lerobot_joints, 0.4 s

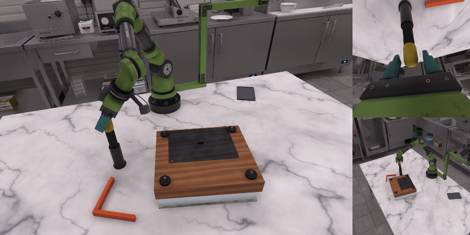R joints 55 27 49 96 154 -98 -32, 359 -249 206, -19 -54 -82, 94 -34 0, 58. Camera 941 -127 592, -80 16 -58, 23 97 -5
{"j1.pos": 55.1, "j2.pos": 27.1, "j3.pos": 48.8, "j4.pos": 96.5, "j5.pos": 154.3, "j6.pos": -97.7, "j7.pos": -31.6, "grip.pos": 62}

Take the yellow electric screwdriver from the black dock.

{"j1.pos": 55.1, "j2.pos": 27.4, "j3.pos": 48.7, "j4.pos": 97.0, "j5.pos": 153.7, "j6.pos": -97.0, "j7.pos": -31.3, "grip.pos": 62}
